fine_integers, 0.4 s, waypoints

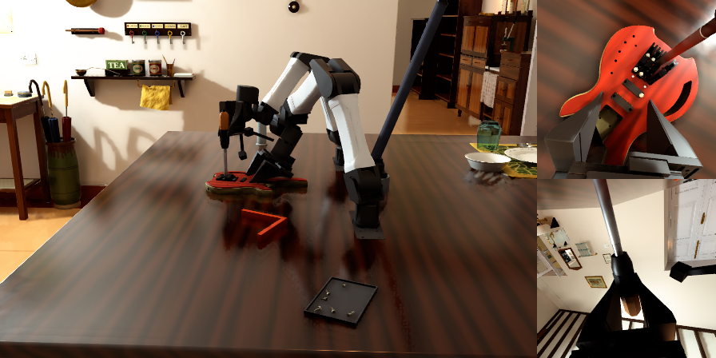R 459 -13 925, 26 96 6, -97 26 2, 27. L 374 9 801, 50 16 -85, 30 -95 0, 72. Camera 263 1599 1262, 4 -96 -28, -100 -4 1
45909,-1294,92515,-9632,12892,10503,2729,37420,916,80058,-29123,-4427,-8263,7200

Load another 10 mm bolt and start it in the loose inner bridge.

45907,-1294,92514,-9610,12908,10507,1640,37419,893,80057,-29129,-4410,-8263,7217
